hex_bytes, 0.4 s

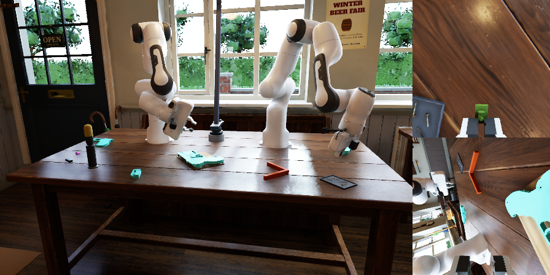R -74 289 1322, 86 47 -19, -43 88 19, 22. L 565 392 1179, -22 96 18, 75 5 66, 6. Camera 474, -1 25 97, 100 2 0

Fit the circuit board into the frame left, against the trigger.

78961197E5B084293FD53BF053089486EA246E6EA3
